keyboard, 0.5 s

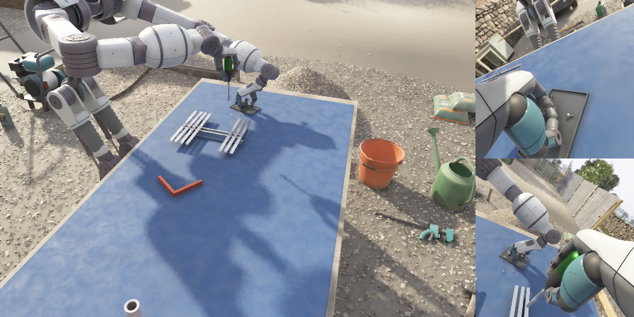R -31 639 1485, 14 98 15, 59 -20 78, 21, tips 22 36 153, 34 77 155, 9 77 154. L 55 967 1788, -3 100 0, 99 3 15, 0, tips 24 -50 133, 28 -65 135, 9 -55 85. Base. Camera 968, 1 59 81, 100 -2 0

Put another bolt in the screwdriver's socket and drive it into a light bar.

R> x15 L> r7
